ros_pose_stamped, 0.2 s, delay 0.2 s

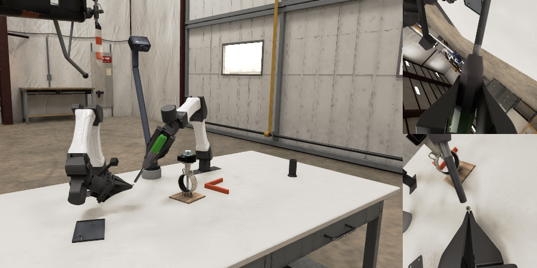R 323 -279 95, 16 86 -48, 85 -36 -37, 1. L 382 -224 208, 54 -77 -34, 56 63 -53, 30. Camera 1438 -815 511, -77 61 -17, 62 79 2
right_pose: {position: {x: 0.3228, y: -0.2788, z: 0.0949}, orientation: {x: -0.764, y: -0.393, z: -0.312, w: 0.406}}
right_gripper: {position: 0.0014}
left_pose: {position: {x: 0.3821, y: -0.2235, z: 0.2080}, orientation: {x: 0.146, y: 0.807, z: -0.403, w: 0.407}}
left_gripper: {position: 0.0303}

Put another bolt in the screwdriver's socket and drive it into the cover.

right_pose: {position: {x: 0.3235, y: -0.2785, z: 0.0964}, orientation: {x: -0.764, y: -0.393, z: -0.313, w: 0.405}}
right_gripper: {position: 0.0000}
left_pose: {position: {x: 0.3821, y: -0.2237, z: 0.2081}, orientation: {x: 0.146, y: 0.807, z: -0.403, w: 0.407}}
left_gripper: {position: 0.0203}
